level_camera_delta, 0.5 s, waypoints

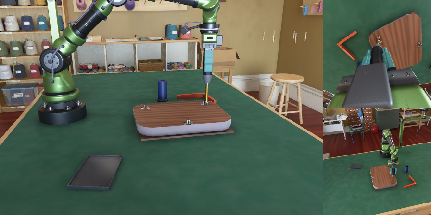R 165 198 1052, 0 100 0, -9 0 -100, 32. Camera 375, 0 32 95, 100 1 0

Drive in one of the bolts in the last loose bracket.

R506494505500500500469
